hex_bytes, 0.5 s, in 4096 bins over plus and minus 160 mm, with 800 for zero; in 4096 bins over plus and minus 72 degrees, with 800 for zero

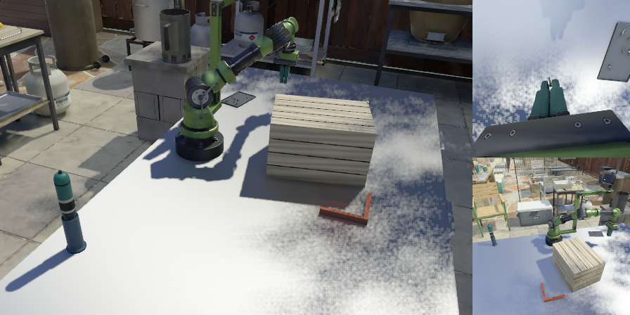R 218 619 1669, -1 100 1, -95 -1 31, 6. Camera 745, 2 51 86, 100 -3 0

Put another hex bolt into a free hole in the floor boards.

A1932A63C8067FEA1AFF7
